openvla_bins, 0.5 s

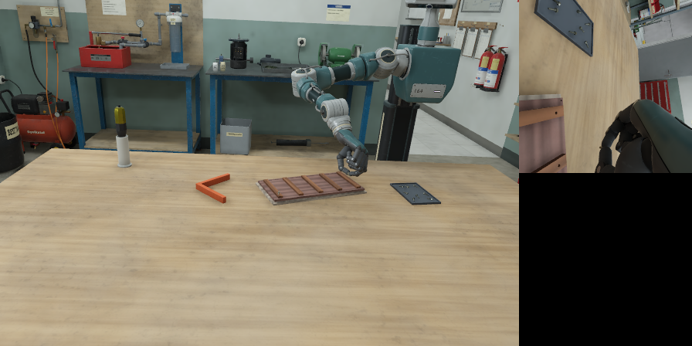R 271 10 1193, -33 94 -13, 85 23 -48, 0, tips 17 39 106, 19 52 108, 6 43 71, -10 41 64, -21 39 57. Base. Camera 527, 4 -92 -38

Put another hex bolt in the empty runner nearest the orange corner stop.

47 137 115 66 71 135 0 128 128 128 128 128 128 128 128 128 128 128 128 128 128 128 128 128 128
